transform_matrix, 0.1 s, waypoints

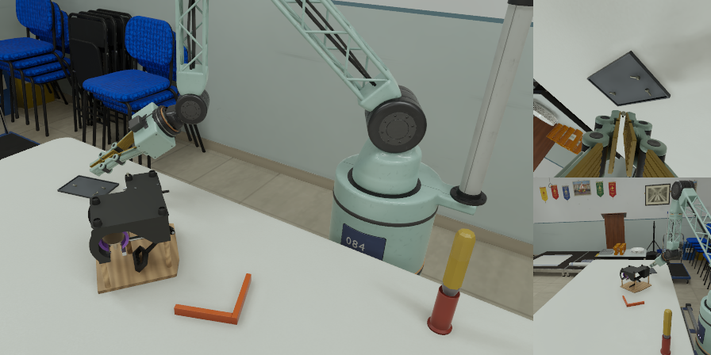R 421 -701 848, 47 -68 -57, 60 71 -36, 7. Base. Camera 1098 312 1461, -73 -47 -49, -55 83 2
matrix: -0.648 0.602 0.467 0.421 0.172 0.712 -0.680 -0.701 -0.742 -0.361 -0.565 0.848; gripper: 0.007
base: 0.000 0.000 0.000

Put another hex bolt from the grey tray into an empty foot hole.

matrix: -0.733 0.419 0.536 0.424 -0.046 0.756 -0.653 -0.687 -0.679 -0.503 -0.534 0.858
